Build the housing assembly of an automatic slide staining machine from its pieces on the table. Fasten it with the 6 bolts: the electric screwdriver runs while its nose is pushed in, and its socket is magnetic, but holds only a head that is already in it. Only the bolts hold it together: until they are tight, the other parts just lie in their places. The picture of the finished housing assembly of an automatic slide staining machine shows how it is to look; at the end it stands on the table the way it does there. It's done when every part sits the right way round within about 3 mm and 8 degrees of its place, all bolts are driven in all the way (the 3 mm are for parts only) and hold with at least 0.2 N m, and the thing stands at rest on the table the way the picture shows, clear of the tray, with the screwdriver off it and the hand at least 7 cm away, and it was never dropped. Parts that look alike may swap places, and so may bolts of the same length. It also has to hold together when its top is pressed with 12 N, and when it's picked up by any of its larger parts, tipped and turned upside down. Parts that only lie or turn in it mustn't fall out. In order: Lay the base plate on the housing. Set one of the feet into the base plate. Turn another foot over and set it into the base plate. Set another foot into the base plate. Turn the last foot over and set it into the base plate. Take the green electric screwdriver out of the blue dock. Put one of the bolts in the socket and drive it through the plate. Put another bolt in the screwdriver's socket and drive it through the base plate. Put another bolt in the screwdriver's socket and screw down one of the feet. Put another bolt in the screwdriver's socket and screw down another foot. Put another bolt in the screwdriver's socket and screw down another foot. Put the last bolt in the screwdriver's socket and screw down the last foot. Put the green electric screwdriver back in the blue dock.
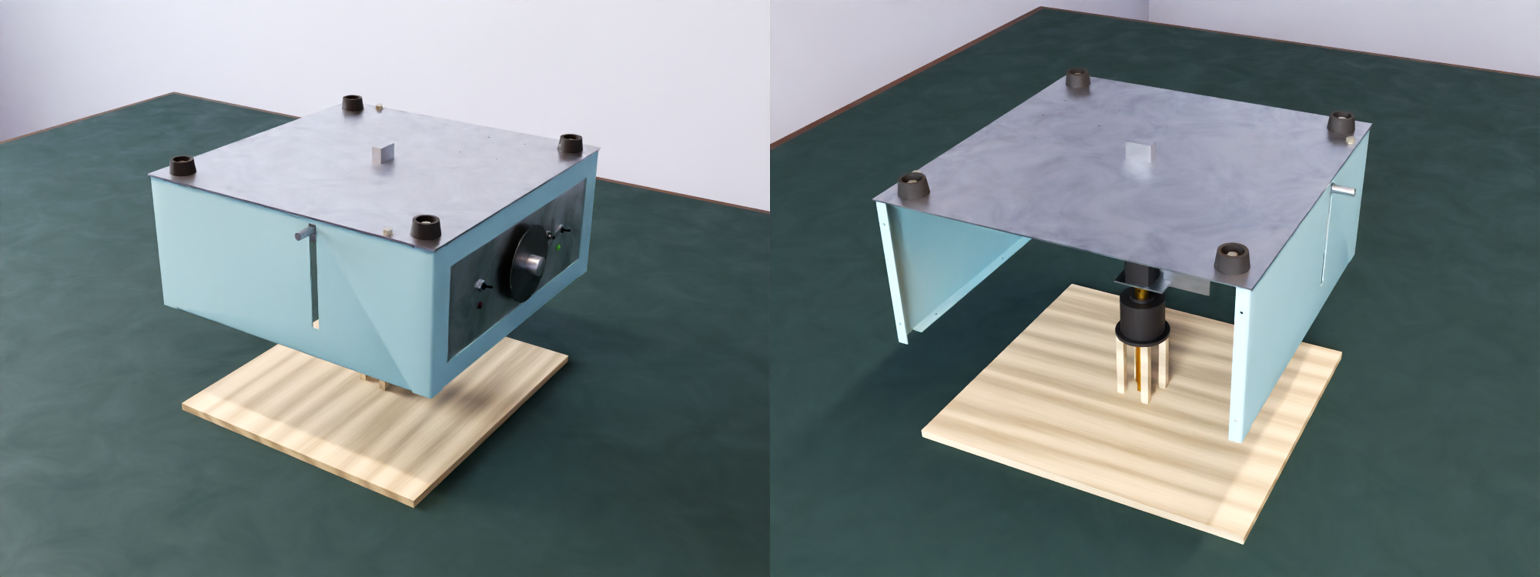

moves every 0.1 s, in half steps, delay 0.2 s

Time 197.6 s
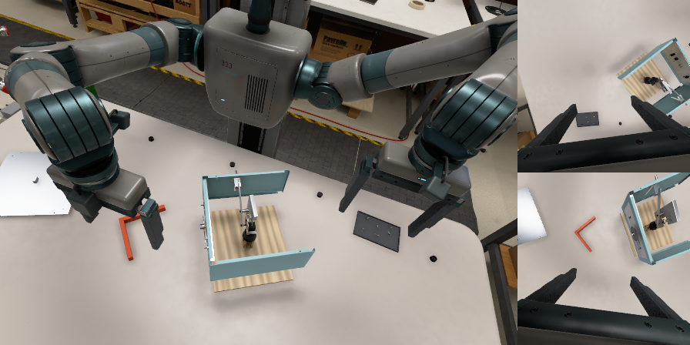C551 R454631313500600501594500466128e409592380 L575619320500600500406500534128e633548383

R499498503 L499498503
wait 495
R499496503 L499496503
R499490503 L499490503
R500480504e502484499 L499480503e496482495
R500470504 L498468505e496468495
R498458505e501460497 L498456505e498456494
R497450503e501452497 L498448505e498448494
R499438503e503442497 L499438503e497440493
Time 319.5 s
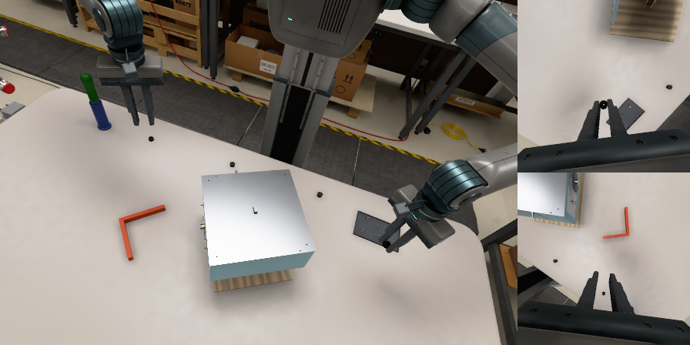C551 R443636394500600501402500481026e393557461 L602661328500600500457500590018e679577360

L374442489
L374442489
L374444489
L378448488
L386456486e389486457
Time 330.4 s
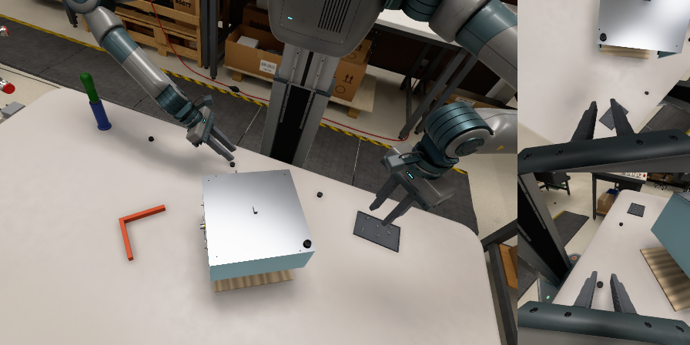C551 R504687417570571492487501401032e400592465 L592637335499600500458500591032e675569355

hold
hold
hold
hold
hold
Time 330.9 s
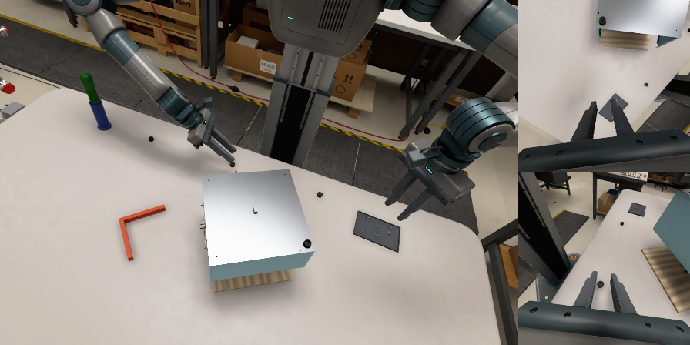C551 R504688417570571492488501401032e400593465 L600636337500600500458500591032e682567360

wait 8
R501500502
R505514502
R510532504
R513548505
R510556504
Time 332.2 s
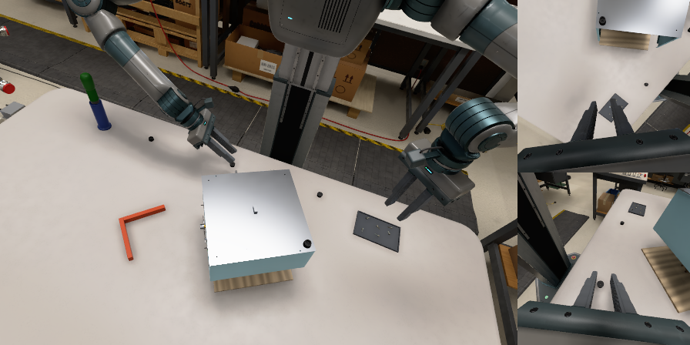C551 R504689417570571492488501401032e400593465 L600636337500600500458500591032e682567360

R508548503
R503538503
R502522504
hold
hold
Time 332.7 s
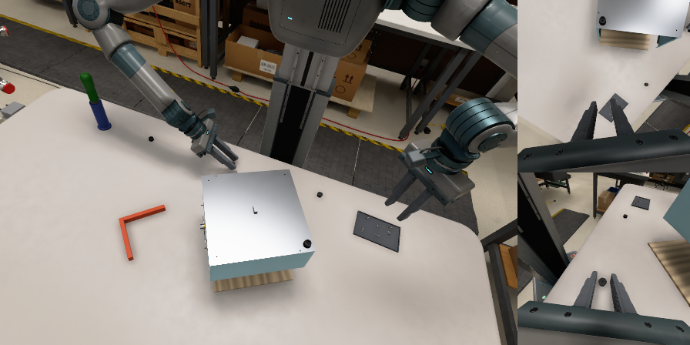C551 R506699418570571492488501401032e404600463 L600636337500600500458500591032e682567360

hold
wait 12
R501498502500500500468
hold
hold
hold
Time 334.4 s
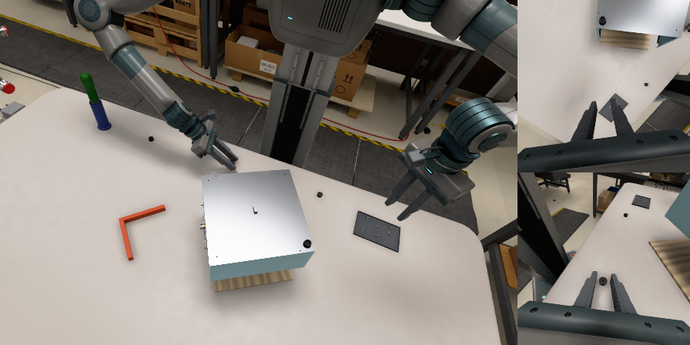C551 R506700418570571492488501401027e404601463 L600636337500600500458500591032e682567360

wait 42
R501494502
R500480504
R500462504 L495498504
R500446500500502500500e486468502 L475498508500498504500
R500432494506506498500 L448498515498496510500
R496414484516518491500 L413500521497492519500
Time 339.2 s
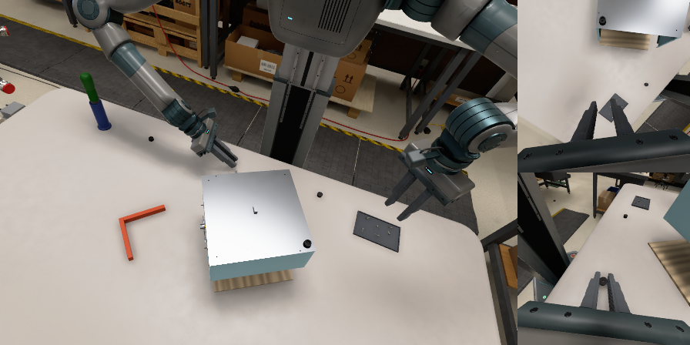C551 R506698418570571492488501401018e403599464 L600636337500600500458500591032e682567360

R492400475527534487500 L386500528498490527500
R488390466537548480500 L370500530499488535500e459528474
R485386463545556477500 L361498531500486541500
R484388461551558472500 L361498529500484548500
R484390461554560469500 L363498529500484552500
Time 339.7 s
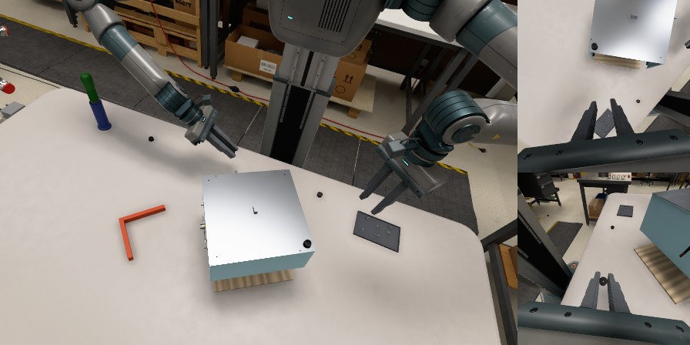C551 R504680414572568489471515405018e399590467 L582636341486599499453495588032e675571355

R486396460557560466500 L364496528501484554500
R485402459561562464500 L365492530503482555500
R484410455562560461500e490466517 L365490530505482559500
R481414449562558461500 L364490528505484559500
R476420441563554459500 L365490530507486558500
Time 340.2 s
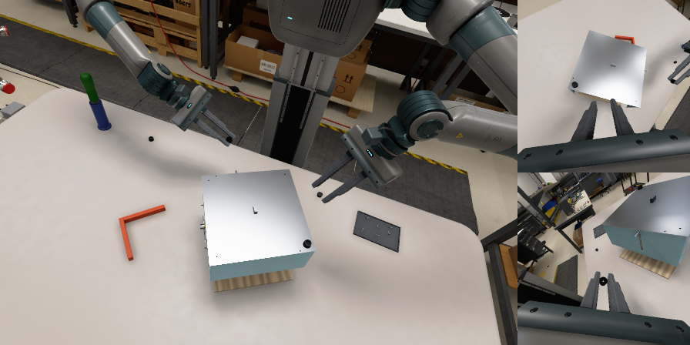C551 R501657405579558481444557440018e395580474 L552636347453588496448476582032e668582354

R473428435565552458500 L364490532507486558500
R466444428566550455500 L362490533508486555500e442610528
R462460423566548455500 L362490533509488553500
R457478416565546454500 L361492531509490548500
R454492411565542454500 L364496526508492544500
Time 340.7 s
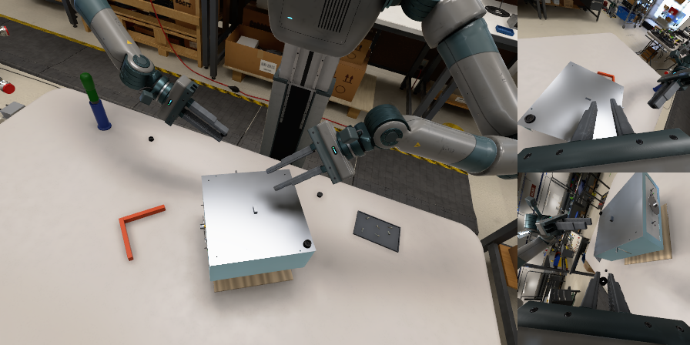C551 R495641393585545472453588498018e394575475 L523634353423563493454452574032e660601358

R452500405565540454500 L368502520507492538500
R448504400563536454500 L378508514504494531500
R446508397560532456500 L402514508
R450510400553528461500 L431514505500498511500
R459512415539520469500 L462510503
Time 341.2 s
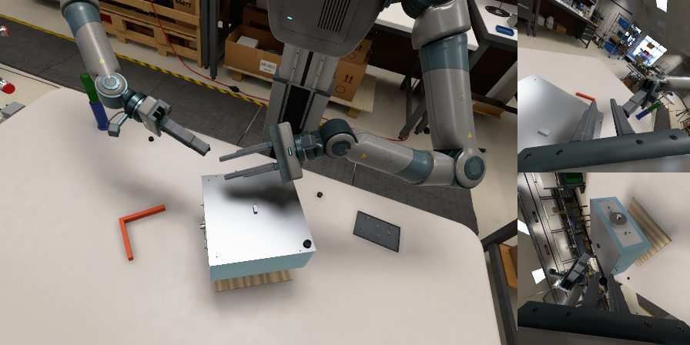C551 R485639373588531464492585552018e395580468 L494634358408538492467435568032e640624366

R471510436527514480500
R485506463513508490500 L500500500
hold
R501500497502502499500
hold
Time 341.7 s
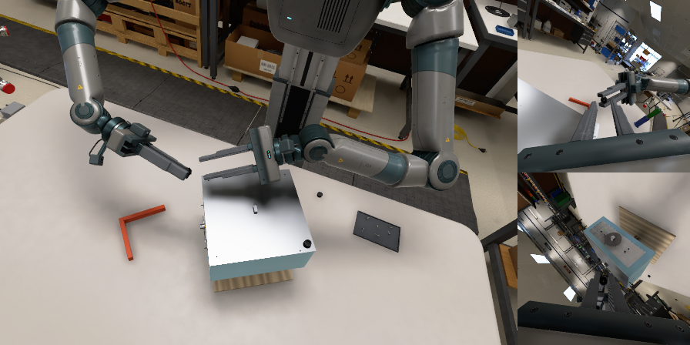C551 R476641356588522459517566573018e399586457 L485636359406534491470433568032e632629368

hold
R503498501
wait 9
L498500501
L486504497
L470510495
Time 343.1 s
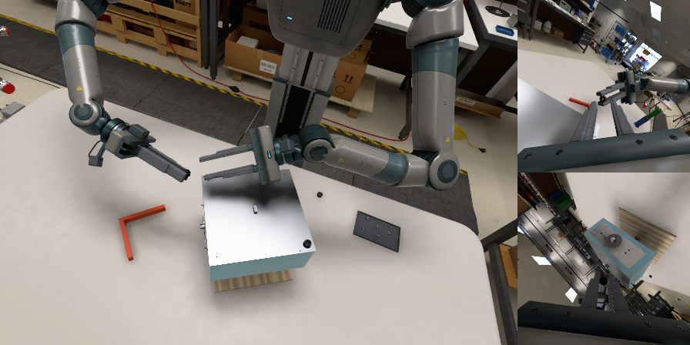C551 R476642356588522458518566573018e399586457 L485636359406534491469433568032e632629368

L461514495
L462516496
L469512498
L478508500
hold
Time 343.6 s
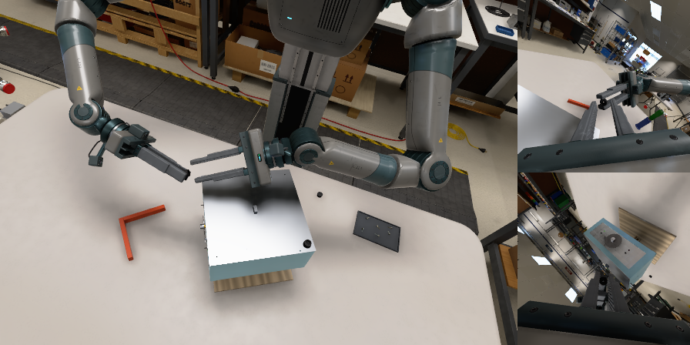C551 R476642356588522458518566573018e399586457 L479639358406534491470433568032e626630368

hold
hold
L503498501500500500468
hold
hold
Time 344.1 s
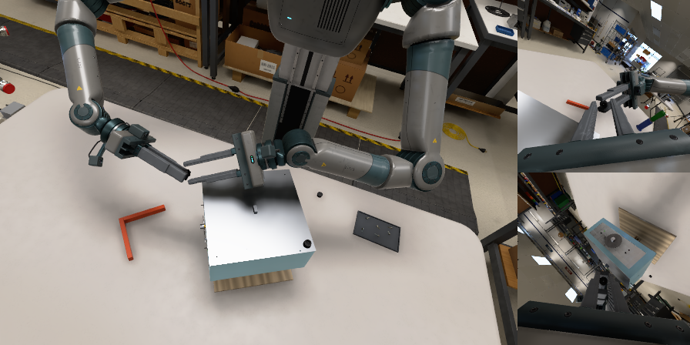C551 R476642356588522458518566573018e399586457 L476640357406534491469433568032e623631368

hold
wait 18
R503498501500500500514
hold
hold
hold
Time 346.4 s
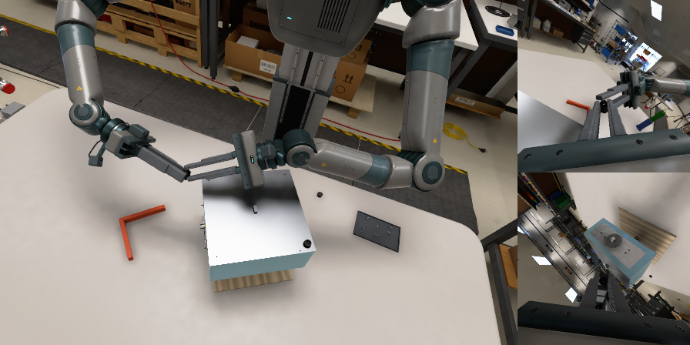C551 R476642356588522458518566573032e399586457 L476640357406534491469433568017e623631368

R499498503
R484498504
R471498508e496490502 L507496501
R458498513 L521492498
R452496520501500508500 L533488484501500493500e523470471
R451494538509498527500 L540490455505498476500
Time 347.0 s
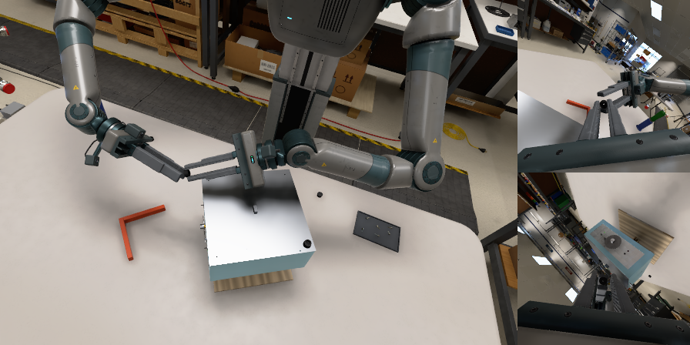C551 R473642356588522458518566573032e399585458 L476640357406534491469433568017e623631368

R454490551516498545500 L540492429508498458500
R457492559522498558500e470398538 L537496417510498442500
R461492557523498562500 L535496418511498433500
R464494554525496565500 L535496423511498428500
R465494551526494567500 L539494426511496426500
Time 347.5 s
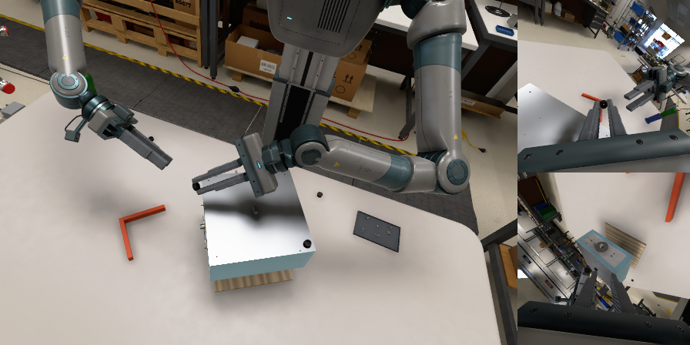C551 R463641365580547463501561579032e394572464 L483639346417556492453440564017e624618356

R463494552526494569500 L540494425510496424500
R459492558531494574500 L544496417511494417500
R452488567533492579500 L546496407510492414500
R448480573534492583500 L545496404509492418500
R446476574535492579500e518438434 L542498409506494430500
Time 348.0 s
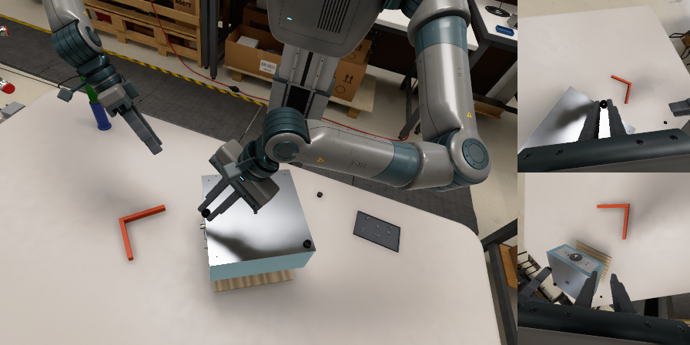C551 R455640377548585478473538589032e392551465 L491639328459591497425469559016e606591340

R456472566529494564500e514464444 L533504428504496451500e394438511
R468476552522496547500 L524512449501498471500
R482482535513498527500 L515518472
R493492520508498514500 L508520488
L504516498497500499500
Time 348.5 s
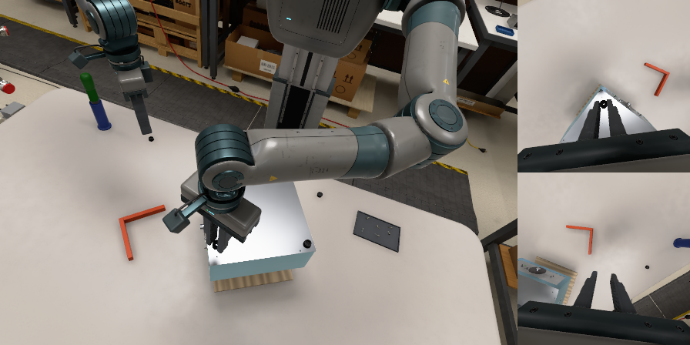C551 R445636390504600498459503591032e394539456 L498640312499600501417499555016e580574339

hold
hold
L503498501
hold
hold
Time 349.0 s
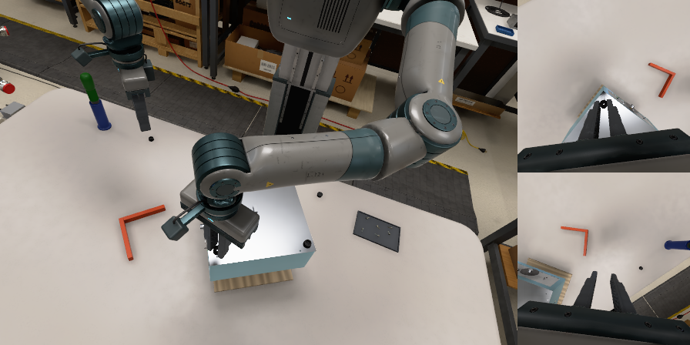C551 R444635392500600501458499591032e395539454 L498643311500600500417500555016e579574339

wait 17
L503504501
L503522503
L503540503
L502548504
L502542504
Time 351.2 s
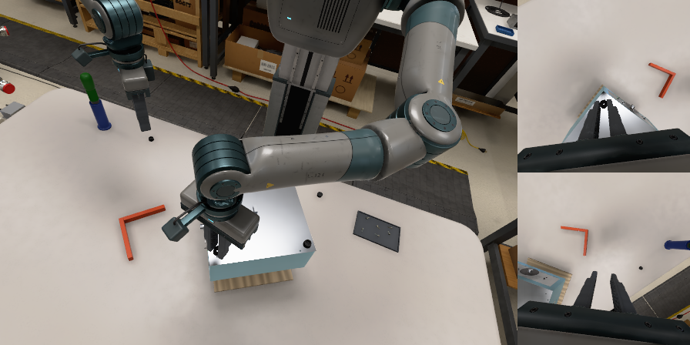C551 R444635392500600501458499591032e395539454 L498644311500600500417500555016e579575340

L501526502
hold
hold
hold
hold
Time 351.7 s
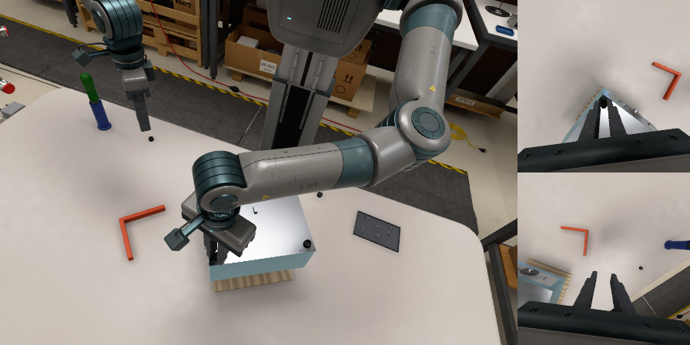C551 R444635392500600501458499591032e395539454 L498652311500600500417500555016e578579341

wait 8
L503498503
L503500503
hold
L503502503
L503502503
L503498501
hold
hold
hold
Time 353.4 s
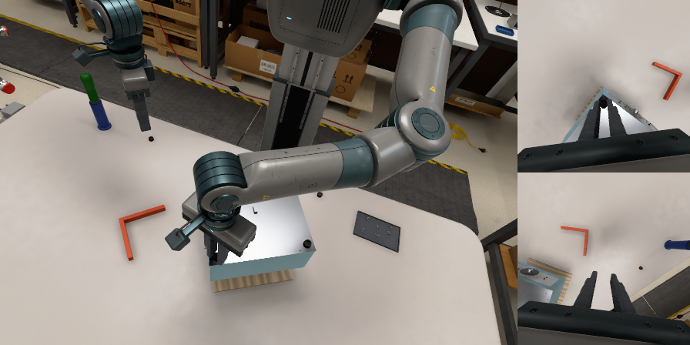C551 R444635392500600501458499591032e395539454 L498652312500600500417500555016e578580341

hold
L503498503
hold
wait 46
R500504506 L503498501500500500515
R496516521500502500500
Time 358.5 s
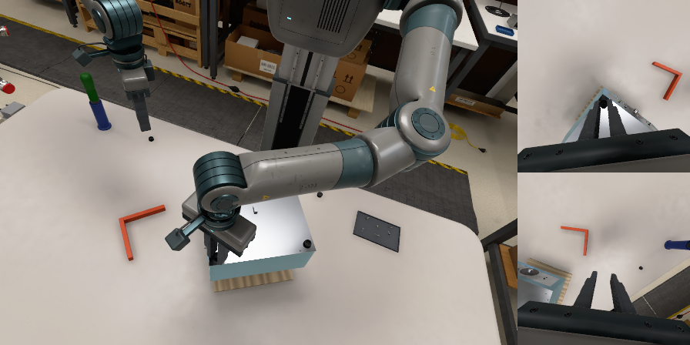C551 R444635392500600501458499591032e395539454 L498652312500600500417500555016e578580341

R490536539500506500500 L503492501
R484558561500510500500 L502478504
R477572576500516500500e484560567 L503464503
R473580587500520500500 L509452505
R470582590500524500500 L525450507
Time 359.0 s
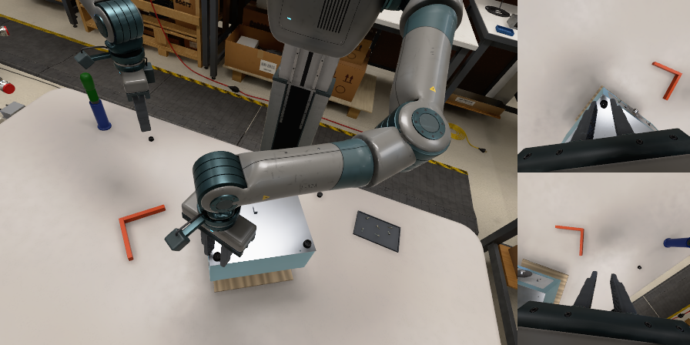C551 R442641397500600501461499592032e393542458 L498651312500600500417500555031e578579341

R471584592500526500500e493556587 L554452515
R472586594500526500500 L586462521e590490476
R471586592499526503500e501544582 L613472527
R470584590499526503500 L625478531
R469586588498526501500 L629490535
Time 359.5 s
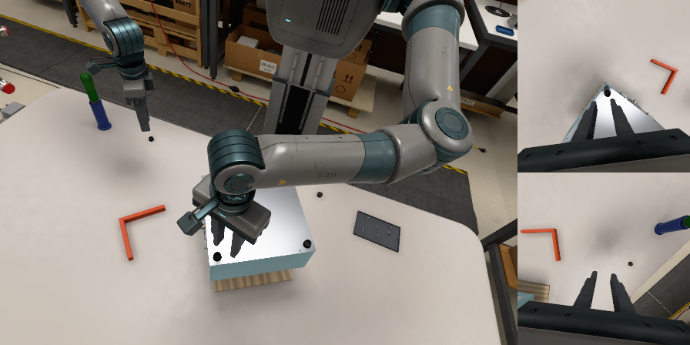C551 R435659416501600501477499597032e391554477 L505642314500600499417501555031e587577337

R469588587500524500500 L630494537
R470590584500520500500 L631494535
R474588573500514500500 L631492535
R482576551e504528514 L633492534
R490556528498504501500 L633494534e626496522
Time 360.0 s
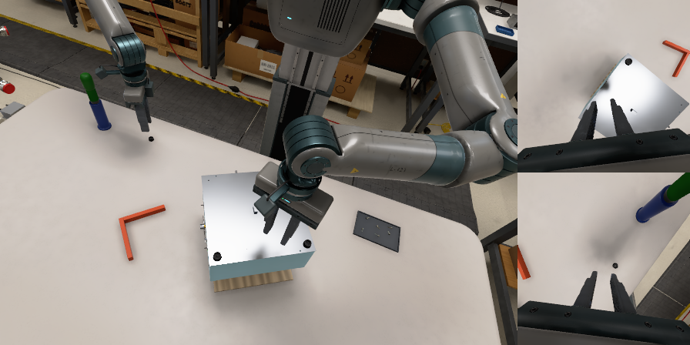C551 R429678434500600501495499600032e392561491 L531639320500600499417500555031e615577335

R498530512e503520497 L633496534
L632496532503500501500
L631498535
R501498502 L631492534
L631490535
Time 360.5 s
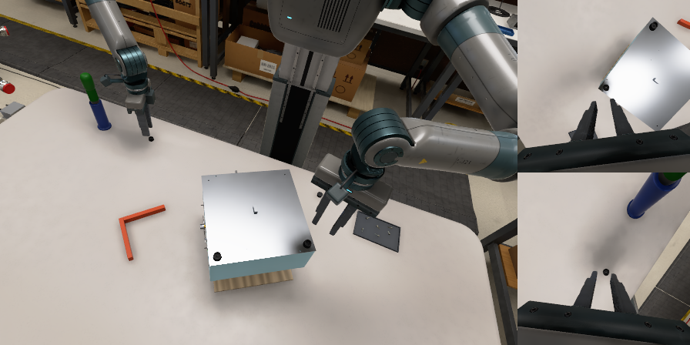C551 R426690441500600500499500600032e392564493 L558638327500600499417500555031e643577340

L630492533
L629492533
L619492531
L597494525
L569496519
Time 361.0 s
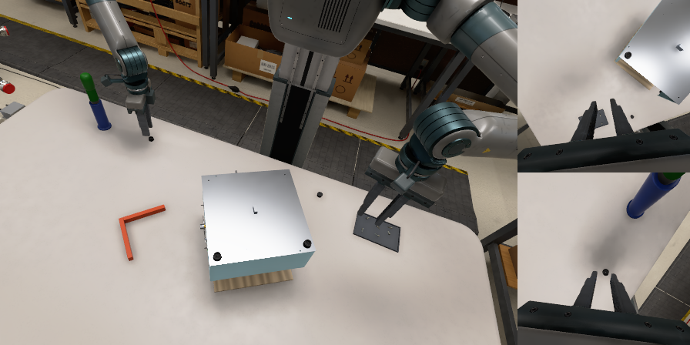C551 R426690441500600500499500600032e393565494 L586636333499600500417499555031e669573352

L537496511
hold
hold
hold
hold
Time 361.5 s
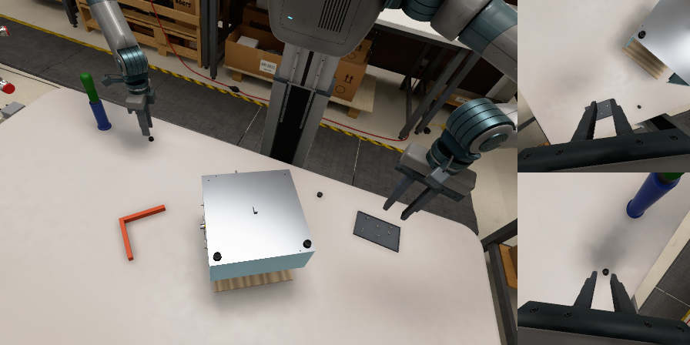C551 R426690441500600500499500600032e393565493 L599636337499600500417499555031e681570360

hold
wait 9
R501500502
R504516505
R506534508
R506550510
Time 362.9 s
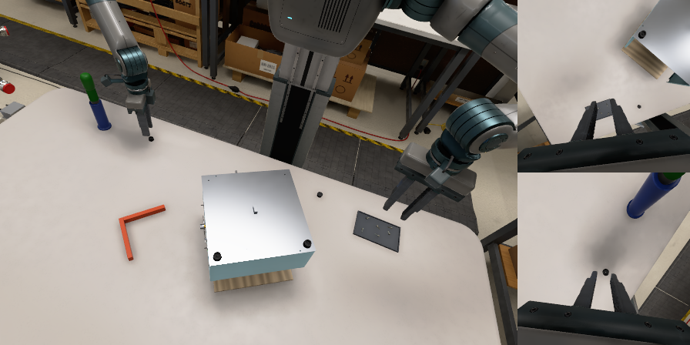C551 R426690441500600500499500600032e393565493 L599636337499600500417499555031e681570360

R506554510
R505546507
R504534505
R502518504
R501508502
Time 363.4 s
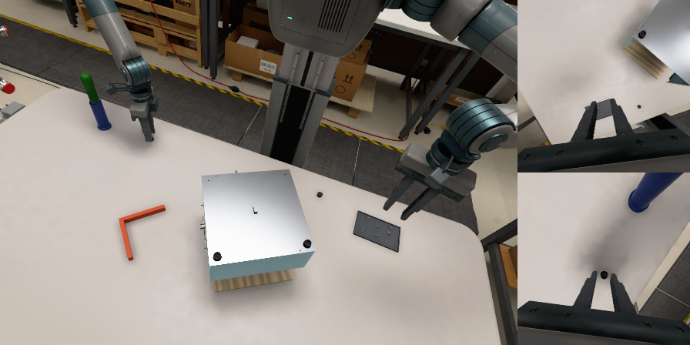C551 R427699442500600500499500600032e393569489 L599636337499600500417499555031e681570360

hold
hold
hold
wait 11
R501498502500500500468
hold
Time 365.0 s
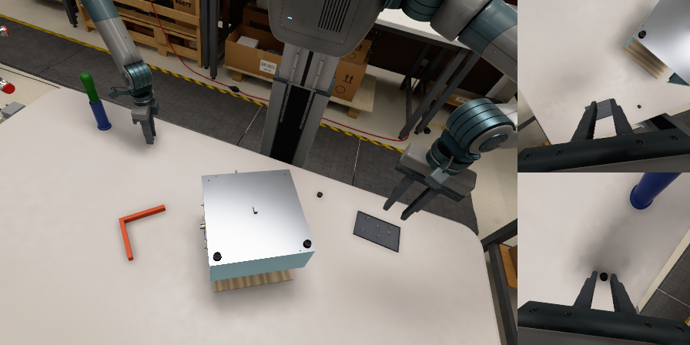C551 R427702442500600500499500600032e393571488 L599636337499600500417499555031e681570360

hold
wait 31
R503494501
R501480502
R503464501
R504452498
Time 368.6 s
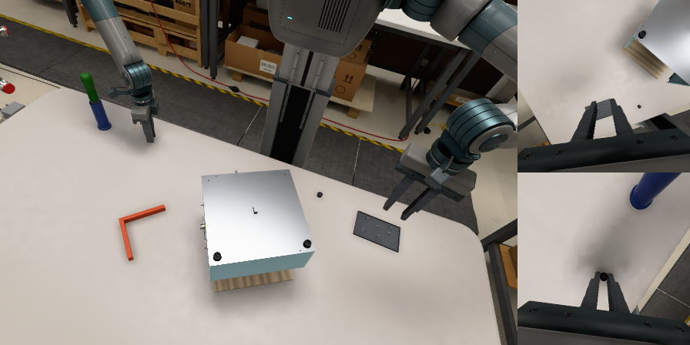C551 R427701442500600500499500600018e393571488 L599636337499600500417499555031e681570360

R511442489
R526434468500498500500
R543428448502496499500e495488467
R559428428503492501500 L503500501e498494496
R567430416501490502500
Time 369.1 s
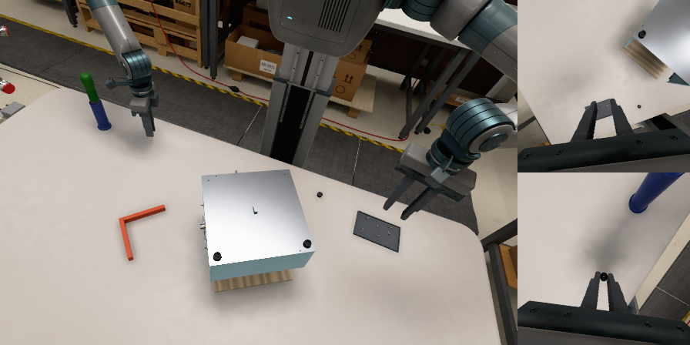C551 R430690439500600500498500600018e393567492 L599636337499600500417499555031e681570360

R574436411500488500500e499506403
R575436410500488500500
R573436409500488500500
R573436409500486500500
R569436406500486500500e516490381
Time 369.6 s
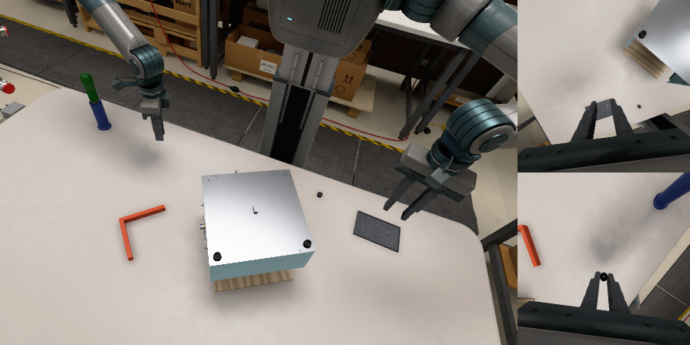C551 R444676421500600501491499600018e392567476 L599636337499600500417499555031e682569360

R571436406500484500500
R571436406500484500500
R572436407500484500500
R576434406499486498500e540474382
R577434408499486498500
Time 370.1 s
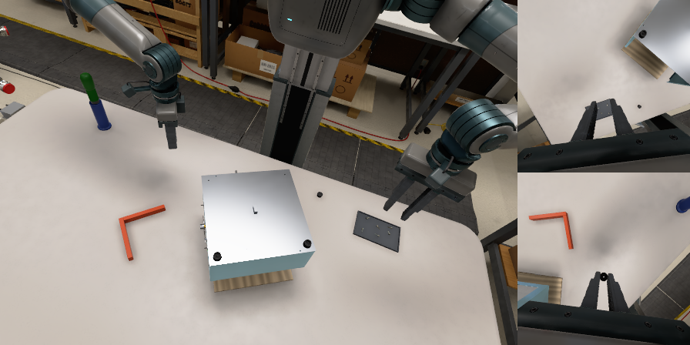C551 R459663401499600501480499598017e395565451 L600636337499600500417499555031e682569360

R575434409500486500500
R574436411500486500500
R572436412500488500500e557466398
R572438412497490499500
R566448419497492499500
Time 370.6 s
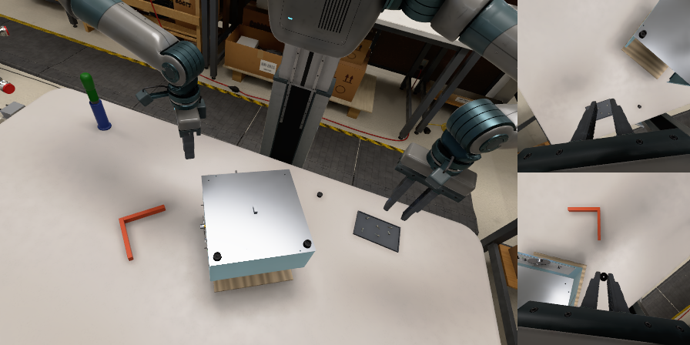C551 R474649381500600501470499595017e405560427 L600636337499600500417499555031e682569360

R559462428
R542480446500496500500
R530496464
R515510483
R507514495
